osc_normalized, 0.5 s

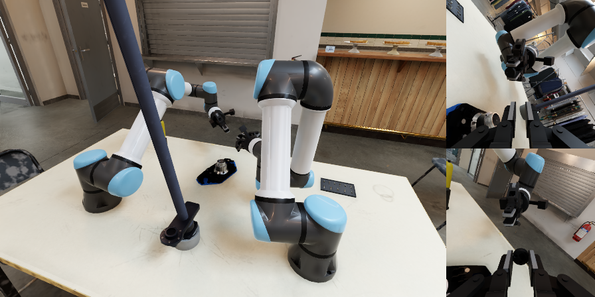R 485 -63 185, 77 62 -18, 62 -64 46, 21. L 551 42 192, -78 -62 -10, -36 31 88, 13. Camera -506 -309 682, 83 28 -48, 33 -94 1

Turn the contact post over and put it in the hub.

[-0.008, 0.059, 0.043, 0.058, -0.102, 0.003, 1.00, -0.122, -0.311, -0.032, -0.141, 0.164, 0.000, 0.70]
